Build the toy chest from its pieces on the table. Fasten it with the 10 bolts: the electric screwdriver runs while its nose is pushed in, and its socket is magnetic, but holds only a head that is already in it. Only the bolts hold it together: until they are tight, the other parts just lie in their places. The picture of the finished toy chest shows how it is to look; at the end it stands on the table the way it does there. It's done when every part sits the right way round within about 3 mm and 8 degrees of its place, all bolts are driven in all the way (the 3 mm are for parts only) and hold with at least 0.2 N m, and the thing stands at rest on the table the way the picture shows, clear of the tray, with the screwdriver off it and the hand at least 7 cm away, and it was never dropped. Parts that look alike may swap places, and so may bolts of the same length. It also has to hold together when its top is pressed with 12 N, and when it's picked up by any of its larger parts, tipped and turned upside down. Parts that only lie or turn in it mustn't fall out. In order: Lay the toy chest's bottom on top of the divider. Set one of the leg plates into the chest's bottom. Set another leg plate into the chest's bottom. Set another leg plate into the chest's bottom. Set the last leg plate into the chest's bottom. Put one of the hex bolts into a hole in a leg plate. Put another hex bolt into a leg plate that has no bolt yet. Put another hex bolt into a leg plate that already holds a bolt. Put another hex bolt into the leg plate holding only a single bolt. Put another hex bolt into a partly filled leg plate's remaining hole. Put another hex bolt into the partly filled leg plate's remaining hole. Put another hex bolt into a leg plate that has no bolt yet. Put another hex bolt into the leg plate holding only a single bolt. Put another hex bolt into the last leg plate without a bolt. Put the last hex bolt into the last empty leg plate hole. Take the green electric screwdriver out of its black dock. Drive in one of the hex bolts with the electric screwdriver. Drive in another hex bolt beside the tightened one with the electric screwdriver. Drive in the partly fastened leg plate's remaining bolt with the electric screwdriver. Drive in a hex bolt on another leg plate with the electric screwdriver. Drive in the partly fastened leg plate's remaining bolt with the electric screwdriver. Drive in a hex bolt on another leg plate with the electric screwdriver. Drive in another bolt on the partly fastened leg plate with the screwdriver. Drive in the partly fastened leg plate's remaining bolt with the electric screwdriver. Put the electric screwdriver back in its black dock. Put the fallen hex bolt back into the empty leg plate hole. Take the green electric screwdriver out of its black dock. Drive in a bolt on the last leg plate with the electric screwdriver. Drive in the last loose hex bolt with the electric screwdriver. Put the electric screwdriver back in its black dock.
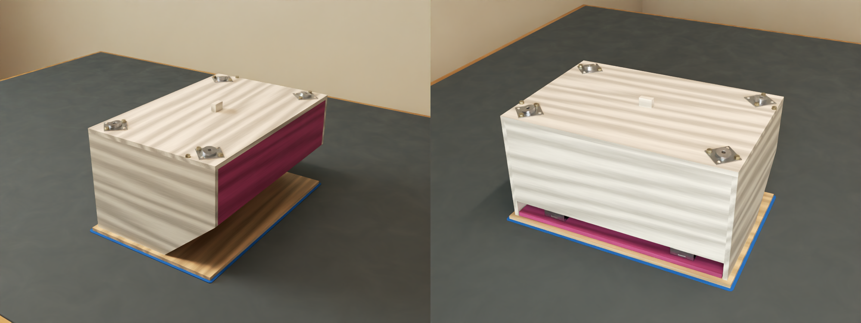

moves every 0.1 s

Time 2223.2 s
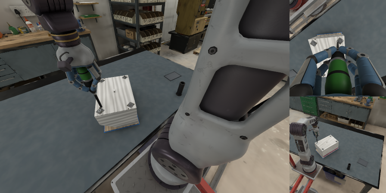C546 R447564326499600500402499481004t518490645i518510645m482512645r482489645e522469277

Ri505464475m505462473r505538473
Ri505464475m505462473r505538473
Ri505464475m505462473r505538473
Ri505464475m505462473r505538473
Ri505464475m505462473r505538473
Ri505464475m505462473r505538473
Ri505464475m505462473r505538473
Ri505464475m505462473r505538473
Ri505464475m505462473r505538473
Ri505464475m505462473r505538473
Ri505464475m505462474r505538473
Ri505464475m505462474r505538473
Ri505464475m505462473r505538473
Ri505464475m505462473r505538473
Ri505464475m505462473r505538473
Ri505464475m505462474r505538473
Ri505464475m505462474r505538473
Ri505464475m505462473r505538473
Ri505464475m505462473r505538473
Ri505464475m505462473r505538473
Ri505464475m505462474r505538473
Ri505464475m505462474r505538473
Ri505464475m505462473r505538473
Ri505464475m505462473r505538473
Ri505464475m505462473r505538473
Ri505464475m505462474r505538473
Ri505464475m505462474r505538473
Rt497526484i505464475m505462473r505538473
Ri505464475m505462473r505538473
Ri505464475m505462473r505538473
Ri505464475m505462474r505538473
Ri505464475m505462474r505538473
Ri505464475m505462473r505538473
Ri505464475m505462473r505538473
Ri505464475m505462473r505538473
Ri505464475m505462473r505538473
Ri505464475m505462474r505538473
Ri505464475m505462474r505538473
Ri505464475m505462473r505538473
Ri505464475m505462473r505538473
Ri505464475m505462473r505538473
Ri505464475m505462473r505538473
Ri505464475m505462473r505538473
Ri505464475m505462474r505538473
Ri505464475m505462474r505538473
Ri505464475m505462473r505538473
Ri505464475m505462473r505538473
Ri505464475m505462473r505538473
Ri505464475m505462473r505538473
Ri505464475m505462473r505538473
Ri505464475m505462474r505538473
Ri505464475m505462474r505538473
Ri505464475m505462473r505538473
Ri505464475m505462473r505538473
Ri505464475m505462473r505538473
Ri505464475m505462473r505538473
Ri505464475m505462474r505538473
Ri505464475m505462474r505538473
Ri505464475m505462473r505538473
Ri505464475m505462473r505538473
Ri505464475m505462473r505538473
Ri505464475m505462473r505538473
Ri505464475m505462473r505538473
Ri505464475m505462474r505538473
Ri505464475m505462474r505538473
Ri505464475m505462473r505538473
Ri505464475m505462473r505538473
Ri505464475m505462473r505538473
Ri505464475m505462473r505538473
Ri505464475m505462473r505538473
Ri505464475m505462474r505538473
Ri505464475m505462474r505538473
Ri505464475m505462473r505538473
Ri505464475m505462473r505538473
Ri505464475m505462473r505538473
Ri505464475m505462473r505538473
Ri505464475m505462474r505538473
Ri505464475m505462474r505538473
Ri505464475m505462473r505538473
Ri505464475m505462473r505538473
Ri505464475m505462473r505538473
Ri505464475m505462473r505538473
Ri505464475m505462474r505538473
Ri505464475m505462474r505538473
Ri505464475m505462473r505538473
Ri505464475m505462473r505538473
Ri505464475m505462473r505538473
Ri505464475m505462474r505538473
Ri505464475m505462474r505538473
Ri505464475m505462473r505538473
Ri505464475m505462473r505538473
Ri505464475m505462474r505538473
Ri505464475m505462474r505538473
R501500499i505464475m505462474r505538473
R501502497i505464475m505462473r505538473
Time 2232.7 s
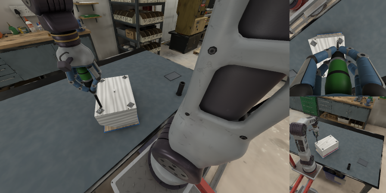C546 R447564326499600500402499481004t519490645i518510645m482512645r482489645e522469277

R500504496i505464475m505462473r505538473
R499505495i505464475m505462474r505538473
R499505495i505464475m505462474r505538473
R500505495i505464475m505462474r505538473
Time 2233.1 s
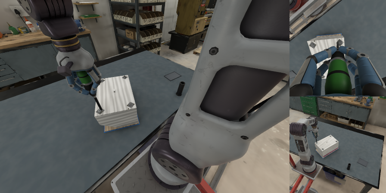C546 R447566324499600500402499481004t519490645i518510645m482512645r482489645e522469277

R500505497i505464475m505462473r505538473
R500503498i505464475m505462473r505538473
R499501499i505464475m505462474r505538473
R499500500i505464475m505462474r505538473
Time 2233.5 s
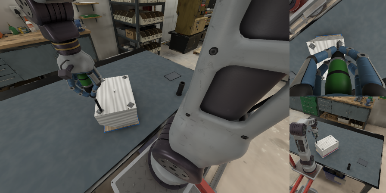C546 R447568323499600500402499481004t519490645i518510645m482512645r482489645e521469277

Ri505464475m505462474r505538473
Ri505464475m505462474r505538473
Ri505464475m505462474r505538473
Ri505464475m505462474r505538473
Ri505464475m505462474r505538473
Ri505464475m505462474r505538473
Ri505464475m505462474r505538473
Ri505464475m505462474r505538473
Ri505464475m505462474r505538473
Ri505464475m505462474r505538473
Ri505464475m505462474r505538473
Ri505464475m505462474r505538473
Ri505464475m505462474r505538473
Ri505464475m505462474r505538473
Ri505464475m505462474r505538473
Ri505464475m505462474r505538473
Ri505464475m505462474r505538473
Ri505464475m505462474r505538473
Ri505464475m505462474r505538473
Ri505464475m505462474r505538473
Ri505464475m505462474r505538473
Ri505464475m505462474r505538473
Ri505464475m505462474r505538473
Ri505464475m505462474r505538473
Ri505464475m505462474r505538473
Ri505464475m505462474r505538473
Ri505464475m505462474r505538473
Ri505464475m505462474r505538473
Ri505464475m505462474r505538473
Ri505464475m505462474r505538473
Ri505464475m505462474r505538473
Ri505464475m505462474r505538473
Ri505464475m505462474r505538473
Ri505464475m505462474r505538473
Ri505464475m505462474r505538473
Ri505464475m505462474r505538473
Ri505464475m505462474r505538473
Ri505464475m505462474r505538473
Ri505464475m505462474r505538473
Ri505464475m505462474r505538473
Rt497525485i505464475m505462474r505538473
Ri505464475m505462474r505538473
Ri505464475m505462474r505538473
Ri505464475m505462474r505538473
Ri505464475m505462474r505538473
Ri505464475m505462474r505538473
R499499499500500499500i505464475m505462474r505538473
R499500499501500499500i505464475m505462474r505538473
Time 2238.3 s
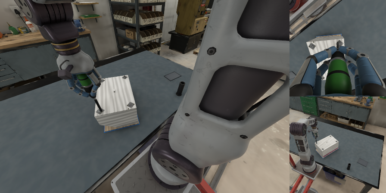C546 R446568323500600500402500481004t519490645i518510645m482512645r482489645e521469278

Ri505464475m505462474r505538473
Ri505464475m505462474r505538473
Ri505464475m505462474r505538473
Ri505464475m505462474r505538473
Ri505464475m505462474r505538473
Ri505464475m505462474r505538473
Ri505464475m505462474r505538473
Ri505464475m505462474r505538473
Ri505464475m505462474r505538473
Ri505464475m505462474r505538473
Ri505464475m505462474r505538473
Ri505464475m505462474r505538473
Ri505464475m505462474r505538473
Ri505464475m505462474r505538473
Ri505464475m505462474r505538473
Ri505464475m505462474r505538473
Ri505464475m505462474r505538473
Ri505464475m505462474r505538473
Ri505464475m505462474r505538473
Ri506464475m505462474r505538473
Ri506464475m505462474r505538473
Ri506464475m505462474r505538473
Ri506464475m505462474r505538473
Ri506464475m505462474r505538473
Ri506464475m505462474r505538473
Ri506464475m505462474r505538473
Ri506464475m505462474r505538473
Ri506464475m505462474r505538473
Ri506464475m505462474r505538473
Ri506464475m505462474r505538473
Ri506464475m505462474r505538473
Ri506464475m505462474r505538473
Ri506464475m505462474r505538473
Ri506464475m505462474r505538473
Ri506464475m505462474r505538473
Ri506464475m505462474r505538473
Ri506464475m505462474r505538473
Ri506464475m505462474r505538473
Ri506464475m505462474r505538473
Ri506464475m506462474r505538473
Ri506464475m506462474r505538473
Ri506464475m506462474r505538473
Ri506464475m506462474r505538473
Ri506464475m506462474r505538473
Ri506464475m506462474r505538473
Ri506464475m506462474r505538473
R499498500i506464475m506462474r505538473
R499499500i506464475m506462474r505538473
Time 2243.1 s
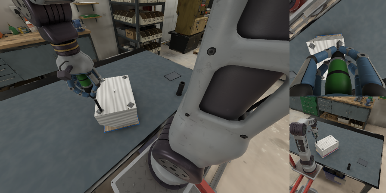C546 R446568323500600501402500481004t519490645i518510645m482512645r482489645e521469278

R500501500i506464475m506462474r505538473
Ri506464475m506462474r505538473
Ri506464475m506462474r505538473
Ri506464475m506462474r505538473
Ri506464475m506462474r505538473
Ri506464475m506462474r505538473
Ri506464475m506462474r505538473
Ri506464475m506462474r505538473
Ri506464475m506462474r505538473
Ri506464475m506462474r505538473
Ri506464475m506462474r505538473
Ri506464475m506462474r505538473
Ri506464475m506462474r505538473
Ri506464475m506462474r505538473
Ri506464475m506462474r505538473
Ri506464475m506462474r506538473
Ri506464475m506462474r506538473
Ri506464475m506462474r506538473
Ri506464475m506462474r506538473
Ri506464475m506462474r506538473
Ri506464475m506462474r506538473
Ri506464475m506462474r506538473
Ri506464475m506462474r506538473
Ri506464475m506462474r506538473
Ri506464475m506462474r506538473
Ri506464475m506462474r506538473
Ri506464475m506462474r506538473
Rt496525485i506464475m506462474r506538473
Ri506464475m506462474r506538473
Ri506464475m506462474r506538473
Ri506464475m506462474r506538473
Ri506464475m506462474r506538473
Ri506464475m506462474r506538473
Ri506464475m506462474r506538473
Ri506464475m506462474r506538473
Ri506464475m506462474r506538473
Ri506464475m506462474r506538473
Ri506464475m506462474r506538473
Ri506464475m506462474r506538473
Ri506464475m506462474r506538473
Ri506464475m506462474r506538473
Ri506464475m506462474r506538473
Ri506464475m506462474r506538473
Ri506464475m506462474r506538473
Ri506464475m506462474r506538473
Ri506464475m506462474r506538473
Ri506464475m506462474r506538473
Ri506464475m506462474r506538473
Ri506464475m506462474r506538473
R501500500i506464475m506462474r506538473
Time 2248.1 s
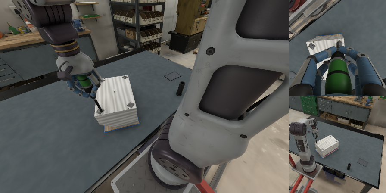C546 R446569323500600501402500481004t519490645i518510645m482512645r482489645e521469278

R501500501i506464475m506462474r506538473
R502499502i506464475m506462474r506538473
R503498503i506464475m506462474r506538473
R504498504i506464475m506462474r506538473
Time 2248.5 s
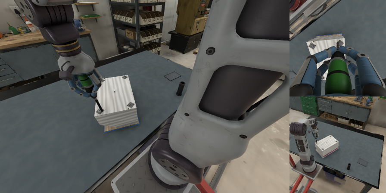C546 R447569324500600501402500481004t519490645i518510645m482512645r482489645e521469278

R504499505i506464475m506462474r506538473
R504499505i506464475m506462474r506538473
R505499505i506464475m506462474r506538473
R505500505i506464475m506462474r506538473
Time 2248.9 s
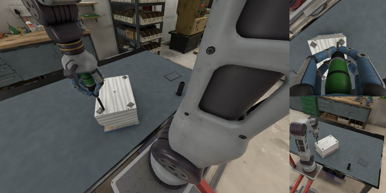C546 R449569326500600501402500481004t519490645i518510645m482512645r482489645e521469278

R504500504i506464475m506462474r506538473
R504500504i506464475m506462474r506538473
R505499504i506464475m506462474r506538473
R505499505i506464475m506462474r506538473
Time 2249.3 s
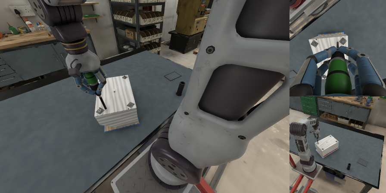C546 R450569327500600501402500481004t519490645i518510645m482512645r482489645e522469277

R504499505i506464475m506462474r506538473
R504499505i506464475m506462474r506538473
R504499504i506464475m506462474r506538473
R505499504i506464475m506462474r506538473
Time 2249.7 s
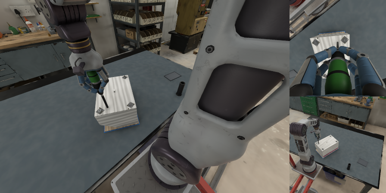C546 R452569329500600501402500481004t519490645i518510645m482512645r482489645e522469277

R504499504i506464475m506462474r506538473
R505499504i506464475m506462474r506538473
R504499503i506464475m506462474r506538473
R505500504i506464475m506462474r506538473
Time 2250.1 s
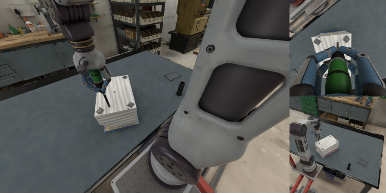C546 R454569331500600501402500481004t519490645i518510645m482512645r482489645e522469277

R504500505i506464475m506462474r506538473
R504499505i506464475m506462474r506538473
R503499504i506464475m506462474r506538473
R504499504i506464475m506462474r506538473
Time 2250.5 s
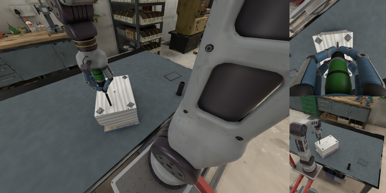C546 R455569333500600501402500481004t519490645i518510645m482512645r482489645e522469277

R503499503i506464475m506462474r506538473
R502499502i506464475m506462474r506538473
Ri506464475m506462474r506538473
Ri506464475m506462474r506538473
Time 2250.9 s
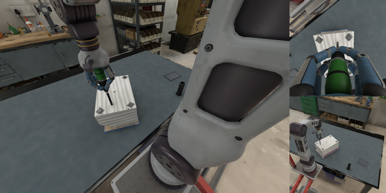C546 R456569334500600501402500481004t519490645i518510645m482512645r482489645e522469277

Ri506464475m506462474r506538473
Ri506464475m506462474r506538473
Ri506464475m506462474r506538473
Ri506464475m506462474r506538473
Ri506464475m506462474r506538473
Ri506464475m506462474r506538473
Ri506464475m506462474r506538473
Ri506464475m506462474r506538473
R500498500i506464475m506462474r506538473
R500497500i506464475m506462474r506538473
R500496500i506464475m506462474r506538473
R500494502i506464475m506462474r506538473
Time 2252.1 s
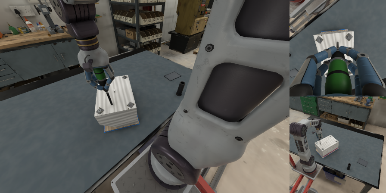C546 R456569334500600501402500481004t519490645i518510645m482512645r482489645e523469277

R499492503i506464475m506462474r506538473
R499492505i506464475m506462474r506538473
R499493505i506464475m506462474r506538473
R499495505i506464475m506462474r506538473
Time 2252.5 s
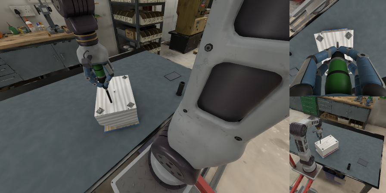C546 R456566335500600501402500481004t519490645i518510645m482512645r482489645e522469277

R500496503i506464475m506462474r506538473
R500498501i506464475m506462474r506538473
Ri506464475m506462474r506538473
Ri506464475m506462474r506538473
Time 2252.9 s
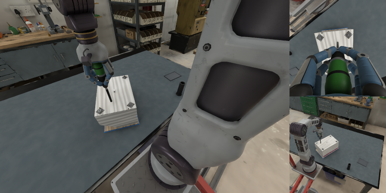C546 R456565336500600501402500481004t519490645i518510645m482512645r482489645e522469277

Ri506464475m506462474r506538473
Ri506464475m506462474r506538473
Ri506464475m506462474r506538473
Ri506464475m506462474r506538473
Ri506464475m506462474r506538473
Ri506464475m506462474r506538473
Ri506464475m506462474r506538473
Ri506464475m506462474r506538473
Ri506464475m506462474r506538473
Ri506464475m506462474r506538473
Ri506464475m506462474r506538473
Ri506464475m506462474r506538473
Ri506464475m506462474r506538473
Ri506464475m506462474r506538473
Ri506464475m506462474r506538473
Ri506464475m506462474r506538473
Ri506464475m506462474r506538473
Ri506464475m506462474r506538473
Ri506464475m506462474r506538473
Ri506464475m506462474r506538473
Ri506464475m506462474r506538473
Ri506464475m506462474r506538473
Ri506464475m506462474r506538473
Ri506464475m506462474r506538473
Ri506464475m506462474r506538473
Ri506464475m506462474r506538473
Ri506464475m506462474r506538473
Ri506464475m506462474r506538473
Ri506464475m506462474r506538473
Ri506464475m506462474r506538473
Ri506464475m506462474r506538473
Ri506464475m506462474r506538473
Ri506464475m506462474r506538473
Ri506464475m506462474r506538473
Ri506464475m506462474r506538473
Ri506464475m506462474r506538473
Ri506464475m506462474r506538473
Ri506464475m506462474r506538473
Ri506464475m506462474r506538473
Ri506464475m506462474r506538473
Ri506464475m506462473r506538473
Ri506464475m506462473r506538473
Ri506464475m506462474r506538473
Ri506464475m506462474r506538473
Ri506464475m506462474r506538473
Ri506464475m506462474r506538473
Ri506464475m506462474r506538473
Ri506464475m506462473r506538473
Ri506464475m506462473r506538473
Ri506464475m506462474r506538473
Ri506464475m506462474r506538473
Ri506464475m506462474r506538473
Ri506464475m506462474r506538473
Ri506464475m506462474r506538473
Ri506464475m506462473r506538473
Ri506464475m506462473r506538473
Ri506464475m506462474r506538473
Ri506464475m506462474r506538473
Ri506464475m506462474r506538473
Ri506464475m506462474r506538473
Ri506464475m506462474r506538473
Ri506464475m506462473r506538473
Ri506464475m506462473r506538473
Ri506464475m506462474r506538473
Ri506464475m506462474r506538473
Ri506464475m506462474r506538473
Ri506464475m506462474r506538473
Ri506464475m506462474r506538473
Ri506464475m506462473r506538473
Ri506464475m506462473r506538473
Ri506464475m506462474r506538473
Ri506464475m506462474r506538473
Ri506464475m506462474r506538473
Ri506464475m506462474r506538473
Ri506464475m506462474r506538473
Ri506464475m506462473r506538473
Ri506464475m506462473r506538473
Ri506464475m506462474r506538473
Ri506464475m506462474r506538473
Ri506464475m506462474r506538473
Ri506464475m506462474r506538473
Ri506464475m506462474r506538473
Ri506464475m506462473r506538473
Ri506464475m506462473r506538473
Ri506464475m506462474r506538473
Ri506464475m506462474r506538473
Ri506464475m506462474r506538473
Ri506464475m506462474r506538473
Ri506464475m506462474r506538473
Ri506464475m506462474r506538473
Ri506464475m506462473r506538473
Ri506464475m506462473r506538473
Ri506464475m506462474r506538473
Ri506464475m506462474r506538473
Ri506464475m506462474r506538473
Ri506464475m506462474r506538473
Ri506464475m506462474r506538473
Ri506464475m506462474r506538473
Ri506464475m506462473r506538473
Ri506464475m506462473r506538473
Ri506464475m506462474r506538473
Ri506464475m506462474r506538473
Ri506464475m506462474r506538473
Ri506464475m506462474r506538473
Ri506464475m506462474r506538473
Ri506464475m506462474r506538473
Ri506464475m506462473r506538473
Ri506464475m506462473r506538473
Ri506464475m506462474r506538473
Ri506464475m506462474r506538473
Ri506464475m506462474r506538473
Ri506464475m506462474r506538473
Ri506464475m506462474r506538473
Ri506464475m506462474r506538473
Ri506464475m506462473r506538473
Ri506464475m506462473r506538473
Ri506464475m506462474r506538473
Ri506464475m506462474r506538473
Ri506464475m506462474r506538473
Ri506464475m506462474r506538473
Ri506464475m506462474r506538473
Ri506464475m506462474r506538473
Ri506464475m506462473r506538473
Ri506464475m506462473r506538473
Ri506464475m506462474r506538473
Ri506464475m506462474r506538473
Ri506464475m506462474r506538473
Ri506464475m506462474r506538473
Ri506464475m506462474r506538473
Ri506464475m506462474r506538473
Ri506464475m506462473r506538473
Ri506464475m506462473r506538473
Ri506464475m506462474r506538473
Ri506464475m506462474r506538473
Ri506464475m506462474r506538473
Ri506464475m506462474r506538473
Ri506464475m506462474r506538473
Ri506464475m506462474r506538473
Ri506464475m506462474r506538473
Ri506464475m506462473r506538473
Ri506464475m506462473r506538473
Ri506464475m506462474r506538473
Ri506464475m506462474r506538473
Ri506464475m506462474r506538473
Ri506464475m506462474r506538473
R498498499i506464475m506462474r506538473
R496498497i506464475m506462474r506538473
R491497492i506464475m506462474r506538473
R487497486i506464475m506462474r506538473
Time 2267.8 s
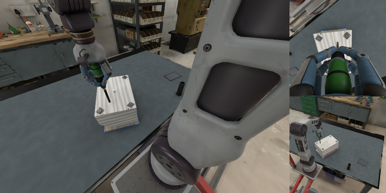C546 R453565334500600501402500481004t519490645i518510645m482512645r482489645e522469277

R483497482i506464475m506462474r506538473
R482498481i506464475m506462474r506538473
R484499484i506464475m506462474r506538473
R489500487i506464475m506462474r506538473
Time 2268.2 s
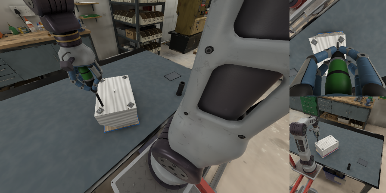C546 R447564327500600501402501481004t519490645i518510645m482512645r482489645e521469278

R494501493i506464475m506462474r506538473
R497500496i506464475m506462474r506538473
Ri506464475m506462474r506538473
Ri506464475m506462474r506538473
Ri506464475m506462474r506538473
Ri506464475m506462474r506538473
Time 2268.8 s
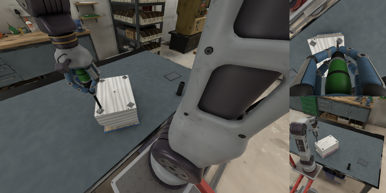C546 R446565325500600501402500481004t519490645i518510645m482512645r482489645e521470278

Ri506464475m506462474r506538473
Ri506464475m506462474r506538473
Ri506464475m506462474r506538473
Ri506464475m506462474r506538473
Ri506464475m506462474r506538473
Ri506464475m506462474r506538473
Ri506464475m506462474r506538473
Ri506464475m506462474r506538473
Ri506464475m506462474r506538473
Ri506464475m506462474r506538473
Ri506464475m506462474r506538473
Ri506464475m506462474r506538473
Ri506464475m506462474r506538473
Ri506464475m506462474r506538473
Ri506464475m506462474r506538473
Ri506464475m506462474r506538473
Ri506464475m506462474r506538473
Ri506464475m506462474r506538473
Ri506464475m506462473r506538473
Ri506464475m506462473r506538473
Ri506464475m506462474r506538473
Ri506464475m506462474r506538473
Ri506464475m506462474r506538473
Ri506464475m506462474r506538473
Ri506464475m506462474r506538473
Ri506464475m506462474r506538473
Ri506464475m506462474r506538473
Ri506464475m506462474r506538473
Ri506464475m506462474r506538473
Ri506464475m506462474r506538473
Ri506464475m506462474r506538473
Ri506464475m506462474r506538473
Ri506464475m506462474r506538473
Ri506464475m506462474r506538473
Ri506464475m506462473r506538473
Ri506464475m506462473r506538473
Ri506464475m506462474r506538473
Ri506464475m506462474r506538473
Ri506464475m506462474r506538473
Ri506464475m506462474r506538473
Ri506464475m506462474r506538473
Ri506464475m506462474r506538473
Ri506464475m506462474r506538473
Ri506464475m506462474r506538473
Ri506464475m506462474r506538473
Ri506464475m506462474r506538473
Ri506464475m506462474r506538473
Ri506464475m506462474r506538473
Ri506464475m506462474r506538473
Ri506464475m506462474r506538473
Ri506464475m506462474r506538473
Ri506464475m506462473r506538473
Ri506464475m506462473r506538473
Ri506464475m506462474r506538473
Ri506464475m506462474r506538473
Ri506464475m506462474r506538473
Ri506464475m506462474r506538473
Ri506464475m506462474r506538473
Ri506464475m506462474r506538473
Ri506464475m506462474r506538473
Ri506464475m506462474r506538473
Ri506464475m506462474r506538473
Ri506464475m506462474r506538473
Ri506464475m506462474r506538473
Ri506464475m506462474r506538473
Ri506464475m506462474r506538473
Ri506464475m506462474r506538473
Ri506464475m506462474r506538473
Ri506464475m506462474r506538473
Ri506464475m506462473r506538473
Ri506464475m506462473r506538473
Ri506464475m506462474r506538473
Ri506464475m506462474r506538473
R500500499i506464475m506462474r506538473
Ri506464475m506462474r506538473
R500502497i506464475m506462474r506538473
R501504496i506464475m506462474r506538473
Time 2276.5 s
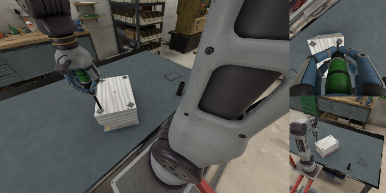C546 R446566325500600501402500481004t519490645i518510645m482512645r482489645e521470278

R502505495i506464475m506462474r506538473
R502504495i506464475m506462474r506538473
R501503496i506464475m506462474r506538473
R500502498i506464475m506462474r506538473
